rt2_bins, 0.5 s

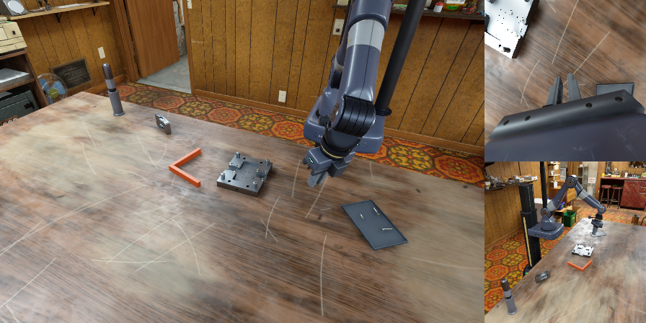R 525 9 842, -16 -21 -96, -76 64 -1, 13. Base. Camera 1113 52 1318, -74 -32 -60, -41 91 2

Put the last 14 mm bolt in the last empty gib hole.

0 133 211 106 78 172 104 225 128 128 128
